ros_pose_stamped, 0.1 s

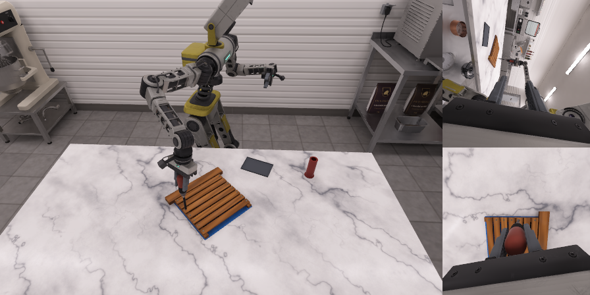R 147 -719 195, -7 -20 -98, -94 34 0, 32. L 309 142 238, 0 -100 1, 0 1 100, 40. Base. Camera 524 -1324 987, -25 72 -65, 95 32 -1
right_pose: {position: {x: 0.1468, y: -0.7190, z: 0.1947}, orientation: {x: 0.570, y: -0.815, z: 0.060, w: 0.086}}
right_gripper: {position: 0.0318}
left_pose: {position: {x: 0.3092, y: 0.1417, z: 0.2383}, orientation: {x: 0.704, y: -0.002, z: 0.000, w: 0.710}}
left_gripper: {position: 0.0403}
base: {forward: 0.0000, left: 0.0000, turn_left: 0.000}

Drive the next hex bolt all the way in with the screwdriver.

right_pose: {position: {x: 0.1434, y: -0.7167, z: 0.1917}, orientation: {x: 0.570, y: -0.815, z: 0.059, w: 0.085}}
right_gripper: {position: 0.0000}
left_pose: {position: {x: 0.3094, y: 0.1418, z: 0.2379}, orientation: {x: 0.704, y: -0.001, z: 0.000, w: 0.710}}
base: {forward: 0.0001, left: 0.0000, turn_left: 0.000}
